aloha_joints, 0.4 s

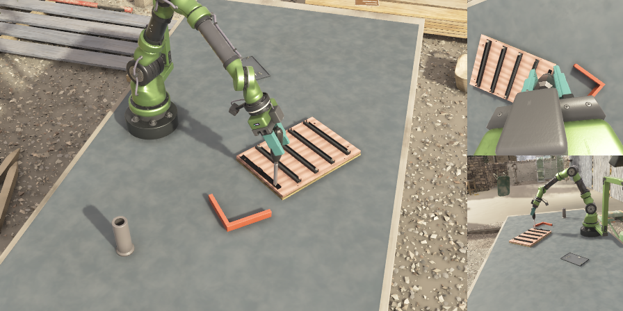R joints 15 20 -14 102 18 40 -54, 469 -191 169, 48 -3 -88, -8 -100 0, 34. Camera 716 -1380 1203, -23 71 -66, 96 29 -2
[0.258, 0.347, -0.252, 1.784, 0.315, 0.700, -0.934, 0.37]

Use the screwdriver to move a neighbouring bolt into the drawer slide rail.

[0.257, 0.356, -0.252, 1.769, 0.312, 0.713, -0.932, 0.00]
